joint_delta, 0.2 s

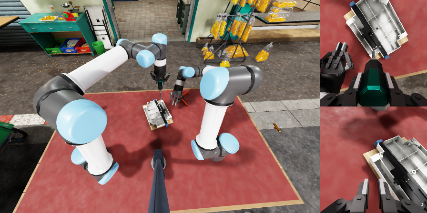R joints 6 22 101 79 69 7, 443 -162 113, -68 30 -67, 24 95 17, 14. L joints 35 17 74 90 89 19, 485 -42 316, -3 -1 -100, 26 96 -2, 33. Camera -89 -5 852, 56 -4 -83, -6 -100 0

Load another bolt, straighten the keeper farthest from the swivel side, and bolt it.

R540464533564509487503 L455476535506507400467
